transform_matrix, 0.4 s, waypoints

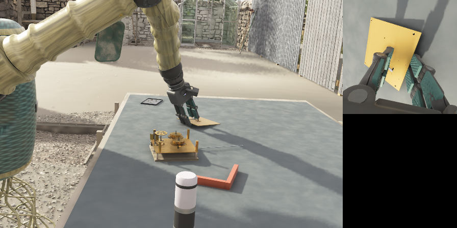R 765 57 32, 43 20 -88, -80 -37 -48, 36. Camera 305 -1316 428, 26 93 -26, 96 -26 5
matrix: 0.424 -0.796 0.432 0.765 -0.905 -0.373 0.203 0.057 -0.001 -0.477 -0.879 0.032; gripper: 0.036

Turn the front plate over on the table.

matrix: 0.424 -0.833 0.355 0.765 -0.905 -0.390 0.168 0.058 -0.001 -0.392 -0.920 0.030; gripper: 0.035
